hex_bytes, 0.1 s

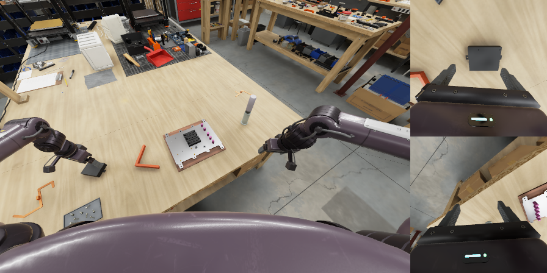R 304 555 303, 1 97 26, -100 0 4, 88. L -573 634 281, -1 100 2, -97 -1 24, 106. Base. Head 0 55. Camera 711, 0 82 57, 100 0 0

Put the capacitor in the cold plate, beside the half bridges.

80080080080080080032182083383D8068077BA08C800800800800800
